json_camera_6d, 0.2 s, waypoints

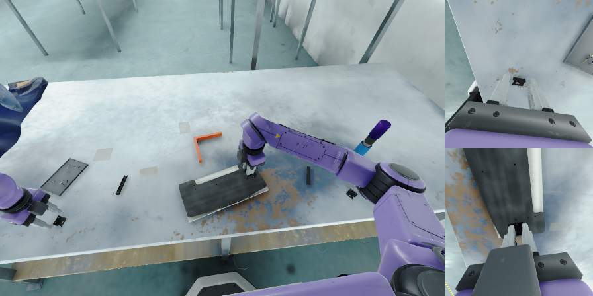R 95 75 714, 0 62 79, -39 -73 57, 16. L -562 229 641, 0 62 78, 15 -77 62, 40. Base. Camera 682, 0 -62 -78
{"right": {"position": [0.095, 0.075, 0.714], "rotation": [-0.922, 0.307, -0.237, -0.388, -0.725, 0.569], "gripper": 0.016}, "left": {"position": [-0.562, 0.229, 0.641], "rotation": [-0.989, -0.114, 0.090, 0.145, -0.774, 0.616], "gripper": 0.040}, "base": [0.000, 0.000, 0.000]}

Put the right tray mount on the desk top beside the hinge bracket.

{"right": {"position": [0.095, 0.076, 0.715], "rotation": [-0.922, 0.307, -0.237, -0.388, -0.726, 0.567], "gripper": 0.000}, "left": {"position": [-0.562, 0.229, 0.641], "rotation": [-0.989, -0.114, 0.090, 0.145, -0.775, 0.615], "gripper": 0.040}, "base": [0.000, 0.000, -0.001]}
